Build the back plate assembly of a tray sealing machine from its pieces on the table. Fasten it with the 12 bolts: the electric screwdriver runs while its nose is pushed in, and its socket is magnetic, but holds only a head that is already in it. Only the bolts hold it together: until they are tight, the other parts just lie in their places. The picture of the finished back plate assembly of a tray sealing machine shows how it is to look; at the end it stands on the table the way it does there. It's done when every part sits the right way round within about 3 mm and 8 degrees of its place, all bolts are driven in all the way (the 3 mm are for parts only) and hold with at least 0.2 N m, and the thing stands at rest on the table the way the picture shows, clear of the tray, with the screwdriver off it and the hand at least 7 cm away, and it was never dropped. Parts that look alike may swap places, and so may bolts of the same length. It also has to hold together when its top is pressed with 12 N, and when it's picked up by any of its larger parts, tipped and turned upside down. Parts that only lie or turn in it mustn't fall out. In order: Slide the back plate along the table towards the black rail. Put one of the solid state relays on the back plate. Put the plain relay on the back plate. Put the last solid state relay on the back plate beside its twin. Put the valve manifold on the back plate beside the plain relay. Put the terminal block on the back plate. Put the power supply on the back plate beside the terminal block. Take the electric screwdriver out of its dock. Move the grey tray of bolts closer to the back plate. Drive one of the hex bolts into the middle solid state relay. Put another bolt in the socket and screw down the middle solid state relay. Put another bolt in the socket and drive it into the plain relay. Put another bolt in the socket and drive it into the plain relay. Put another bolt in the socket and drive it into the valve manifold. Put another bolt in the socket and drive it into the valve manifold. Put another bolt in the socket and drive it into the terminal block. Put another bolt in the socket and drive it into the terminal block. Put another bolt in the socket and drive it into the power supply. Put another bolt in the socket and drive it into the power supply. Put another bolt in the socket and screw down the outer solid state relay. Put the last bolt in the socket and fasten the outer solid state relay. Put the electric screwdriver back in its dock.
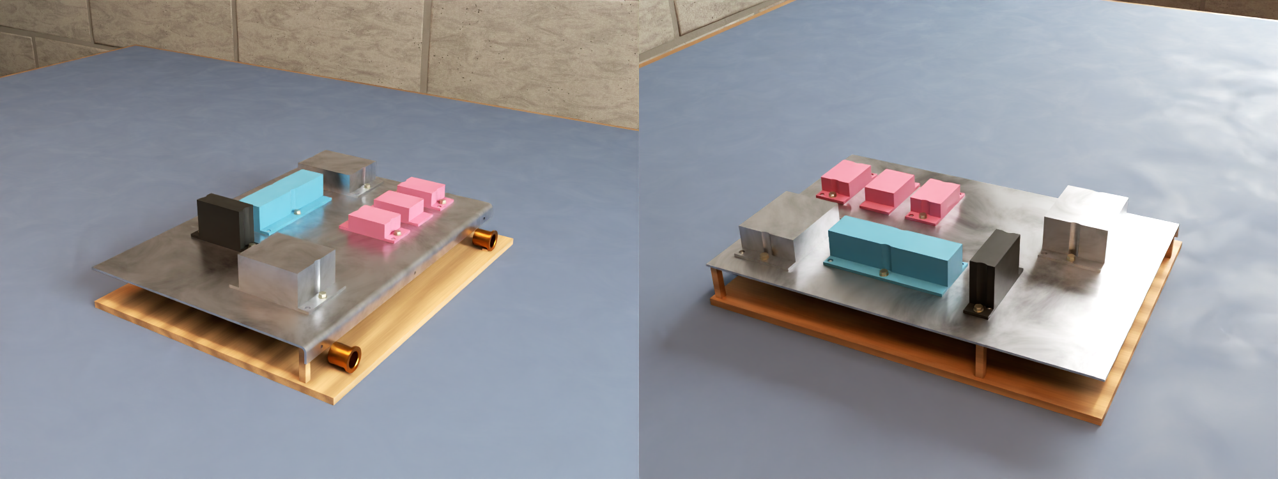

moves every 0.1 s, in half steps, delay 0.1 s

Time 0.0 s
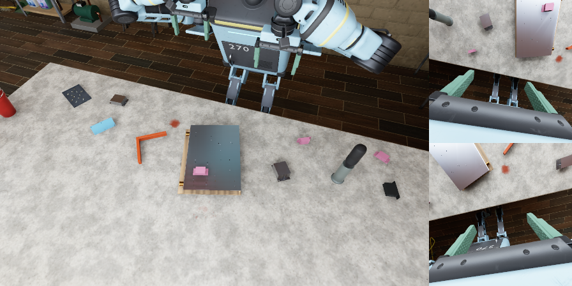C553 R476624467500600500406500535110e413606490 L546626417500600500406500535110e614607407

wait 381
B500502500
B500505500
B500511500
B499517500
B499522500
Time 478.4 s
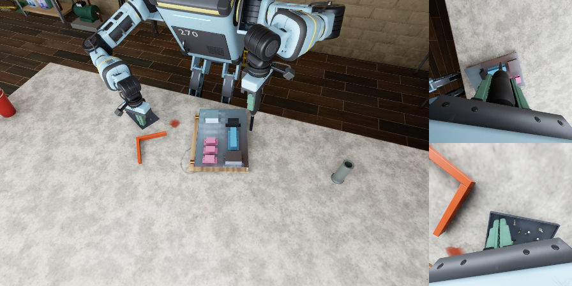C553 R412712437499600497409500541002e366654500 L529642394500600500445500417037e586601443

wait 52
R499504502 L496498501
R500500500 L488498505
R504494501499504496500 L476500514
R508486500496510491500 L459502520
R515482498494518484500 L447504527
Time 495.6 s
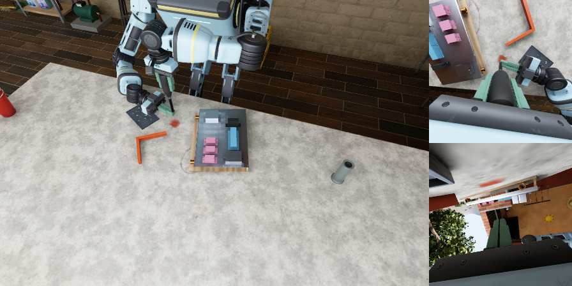C553 R450692434586509449551500586001e374692534 L450657435499600499411500546037e526615427

hold
hold
hold
hold
hold
hold
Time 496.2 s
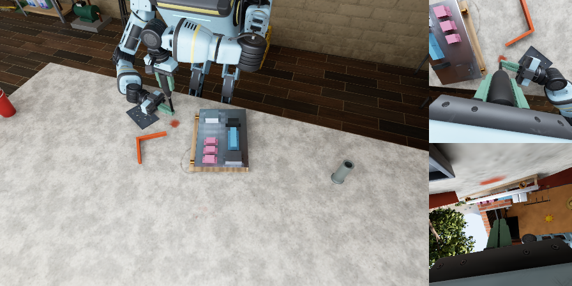C553 R450693434586509449551500586001e375691534 L450658435500600499411500546037e526616427

hold
L500498500
hold
hold
hold
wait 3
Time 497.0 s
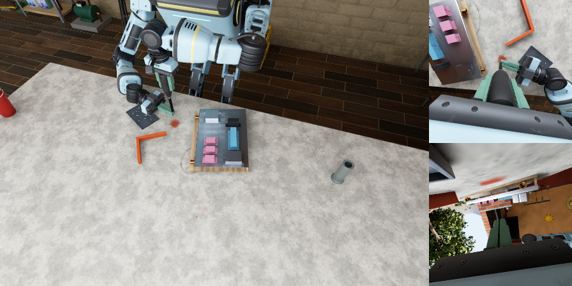C553 R451693434586509449551500586001e375691534 L450658435500600499411500546037e526616427

hold
hold
hold
hold
hold
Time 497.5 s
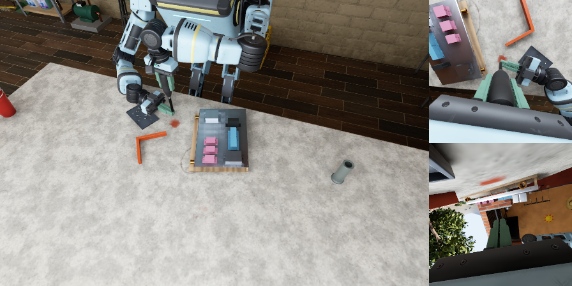C553 R451693434586509449551500586001e375691534 L450658435500600499411500546037e526616427

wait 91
L500498500500496500500
L500500500500484500500
L499500502499468502500
L499502502498446501500
L500500500500432500500
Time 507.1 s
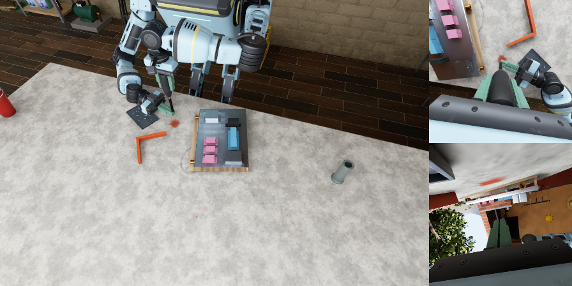C553 R451693434586509449551500586001e375691534 L450658435500600499406500534037e526616427

L498500499500426500500
L498500499500424500500
L500500500500424500500
L500500500499424502500
L500500500500424500500
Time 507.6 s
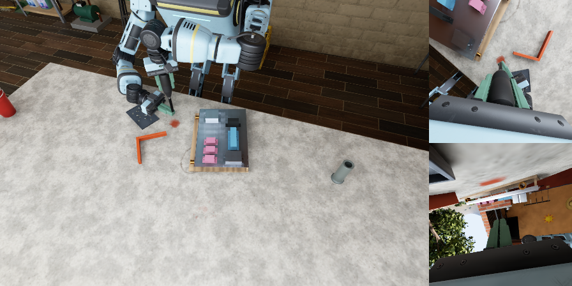C553 R451693434586509449551500586002e375691534 L450658435501600499406500466037e525616427

L500500500500428500500
L500500500500440500500
L500500500500454500500
L500500500500476500500
hold
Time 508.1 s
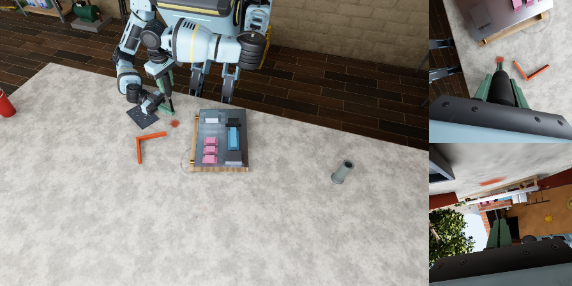C553 R451693434586509449551500586001e375691534 L450658435501600500442500418037e526615427

hold
L500500500500500500500
Le496516499
R500498500
hold
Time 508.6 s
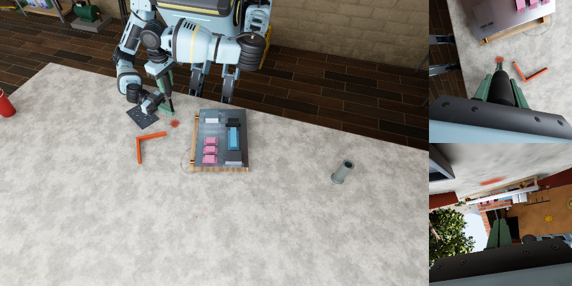C553 R451693434586509449551500586001e375690534 L450658435501600499445500417037e525616427

hold
hold
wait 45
R500500500500500500514
R500500500500500500509
hold
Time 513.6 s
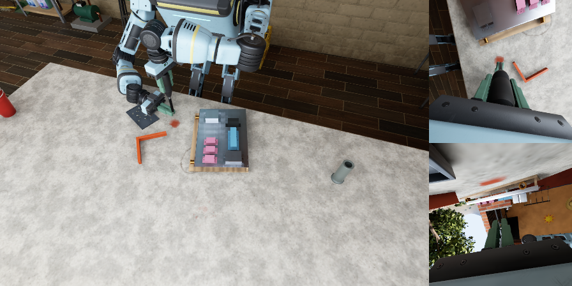C553 R451693434586510449551500586013e375690534 L450658435501600500445500417037e525617427

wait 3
L500496500
hold
R497500503 L501492498
R492500506 L502484499
R483500510499500502500 L508480492
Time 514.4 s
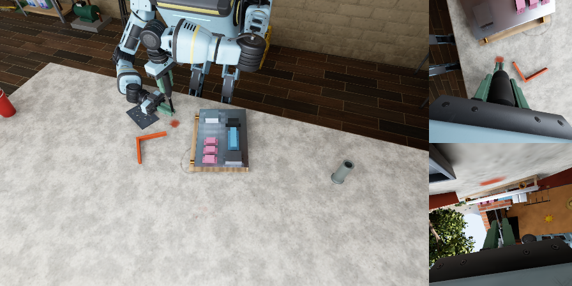C553 R450693435586509449551500586010e375690534 L450658435501600500445500417037e525617427

R472500513502500507500 L520482480e521484497
R465502514507500514500 L534488464e538474498
R461508513512498524500e449450499 L551494449
R461512513517498536500 L560500439e559494495
R463526513523498545500 L567514435
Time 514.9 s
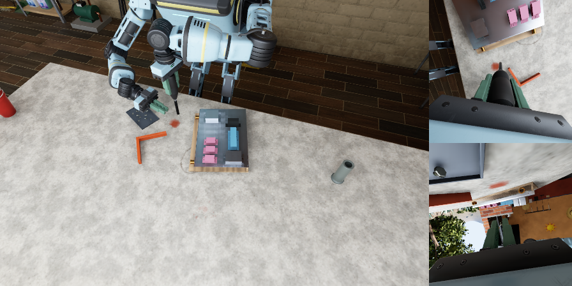C553 R441695438583525451550501586010e367683536 L459655425501600500445500417037e533613427

R457516507522496549500 L566504431
R456524511525496552500 L568516431
R454522509525498552500 L563516436
R454522509525498552500 L553522448
R454520510525496552500 L539528461
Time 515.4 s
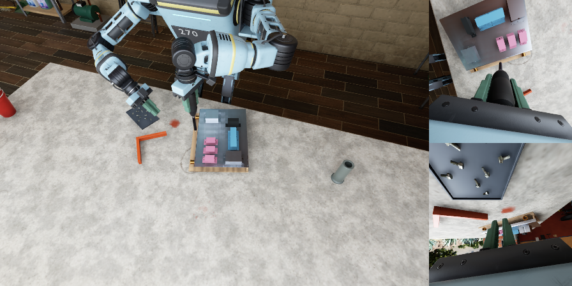C553 R430701441561570464547505588010e356667528 L477659407500600500445500417037e549616426

R453518512528494551500 L528530472
R451516514528494551500 L516528486
R453514514528494551500 L507522496
R455512513526496548500 L504512501
R460508510524496542500
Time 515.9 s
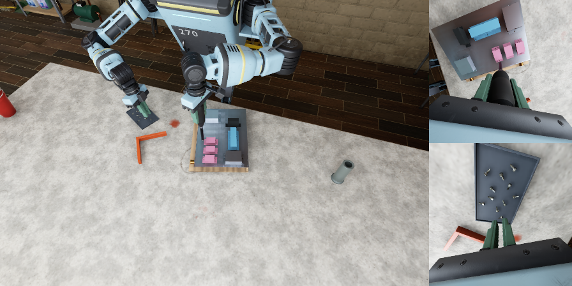C553 R416705444521597487541503591010e358658514 L482667402501600499444500417037e555620426

R469506506518496532500
R480504505513496522500
R489502503507498512500
R495500503503500505500
hold
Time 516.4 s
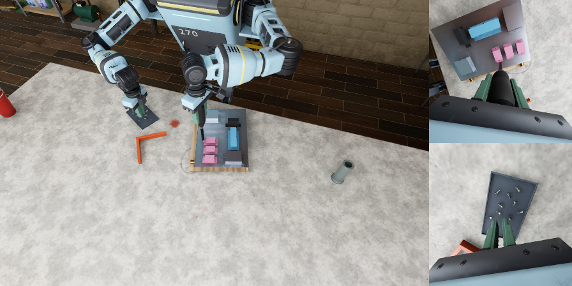C553 R410706445498600500538500592010e362654505 L483667402501600499445500417037e555621427

R502500501
hold
hold
hold
hold
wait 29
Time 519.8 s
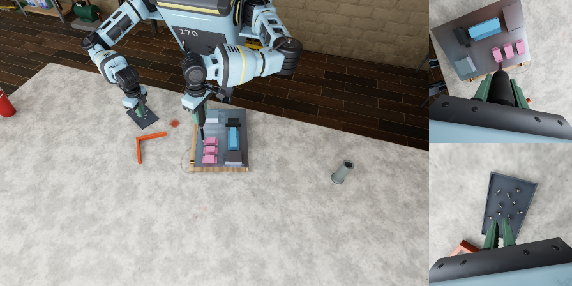C553 R410706446498600500538500592010e362654505 L483667402501600499445500417037e555621427

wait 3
L502500501
L510504503
L512506501
L508504500
L502502501
L499502502
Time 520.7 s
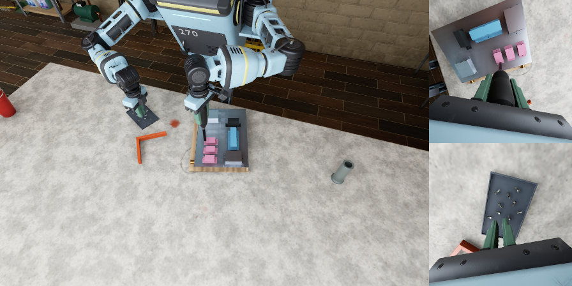C553 R410706446498600500538500592010e362654505 L484669403501600499445500417037e557621427

L499502504
L498500501
L496500499
L497500497
L501500496
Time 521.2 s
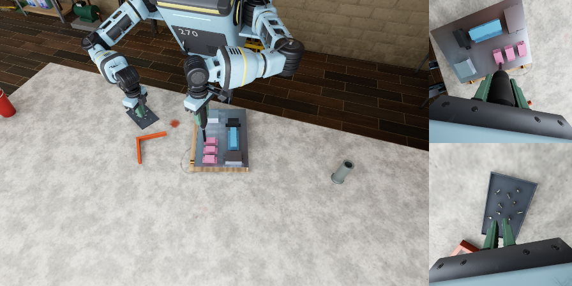C553 R410706446498600500538500592010e362654505 L484670403501600499445500417037e557622427

L503500497
L504502501
L503502505
L500500506
L497500505
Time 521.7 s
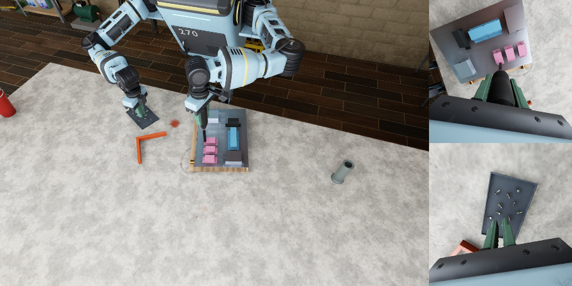C553 R410706446498600500538500592010e362654505 L485670403500600499445499417037e557622427

L495502503
L494500498
L497500495
L502500494
L503500497
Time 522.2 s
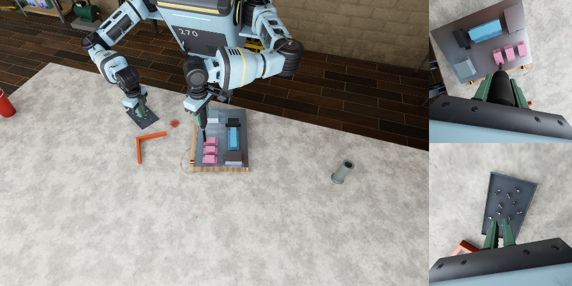C553 R410706446498600500538500592010e362654505 L484670402502600500444501417037e556622427

L504500501
L501500502
L499498502
hold
hold
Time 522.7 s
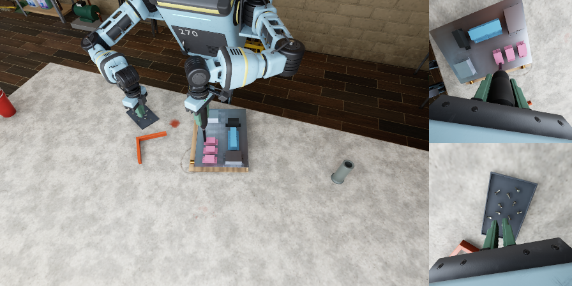C553 R410706446498600500538500592010e362654505 L484670403501600499445500417037e557622427

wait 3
Le490556497
Re497494495
L500502500
hold
hold
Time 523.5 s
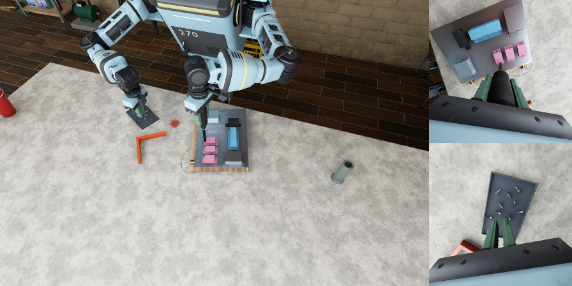C553 R410706445498600500538501592010e361654504 L484670402501600499445500417037e556629427

hold
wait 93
L500500500
R500504500500502500500 L500506500
R502508501500504500500 L500510500
R502514501500506500500 L498512499
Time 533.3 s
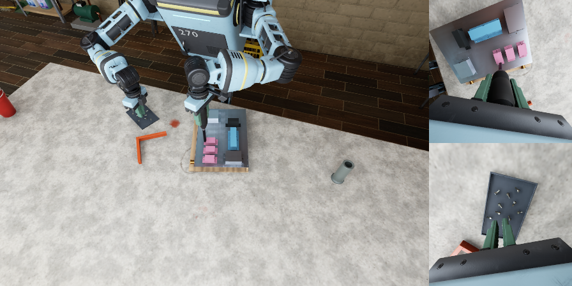C553 R410707446498600500539500592010e361654504 L484670403501600499445500417037e556629427

R502516501500508500500
R502516501500508500500 L500510500
R502514499500506500500
R501514498
R500512500
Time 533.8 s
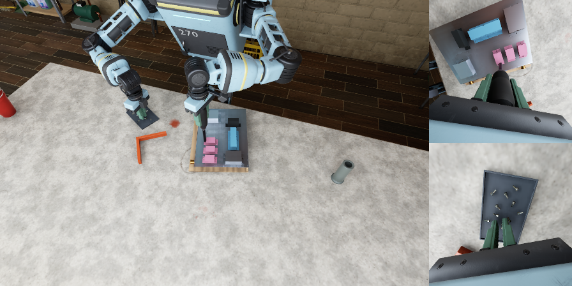C553 R411711446498600501545500589010e362656505 L484671403501600499445500417037e556630427

R500508500
R500506500
L500510500
R498502499500500500497
hold
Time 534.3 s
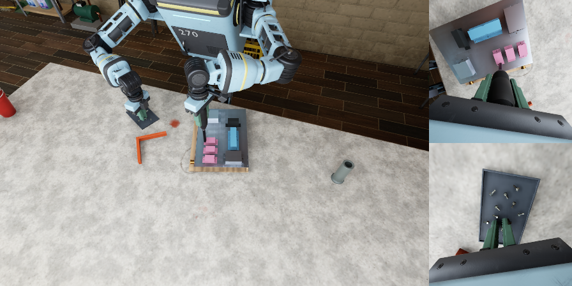C553 R411712446498600500545500589010e363657505 L484671403501600499445500417037e556630427

hold
hold
hold
hold
hold
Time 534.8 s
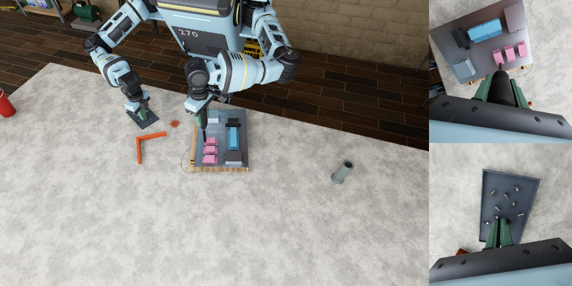C553 R411712446499600500545500590004e362657505 L484671403501600499445500417037e556630427

R501502498 L500510500
R502500499
R505500497
R505500495 L498508499
hold
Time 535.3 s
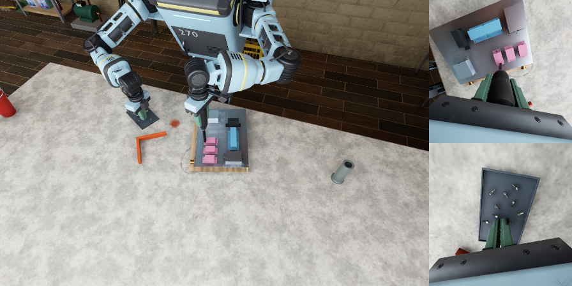C553 R411712446498600501545500589004e363657505 L484671403501600499445500417037e556630427

R503502497 L500508500
L500508500
hold
R501502498500500500495
hold
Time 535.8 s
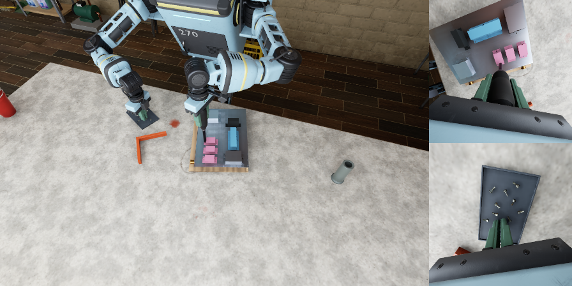C553 R412712445498600501545500589003e363657504 L484672403501600499445500417037e556630427

hold
R500502500
hold
L500508500
hold
